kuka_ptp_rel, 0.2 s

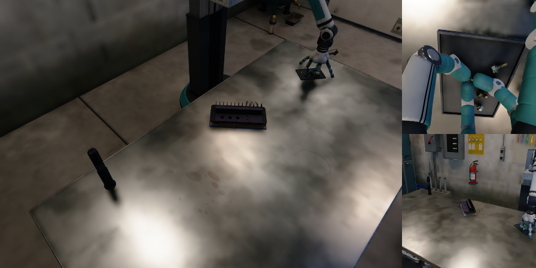R joints -6 70 70 0 40 94, 691 72 5, -1 0 -100, 5 -100 0, 9, tips 0 -11 130, 101 -33 139, 9 9 132, -10 10 132, -98 -32 140. Torso joints 755. Base. Camera 1110 -1314 973, -45 46 -76, 72 69 -1

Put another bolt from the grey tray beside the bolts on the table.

PTP_REL {A1 0.01, A2 -0.32, A3 0.28, A4 0.00, A5 0.04, A6 -0.01}
GRIP(4.8)
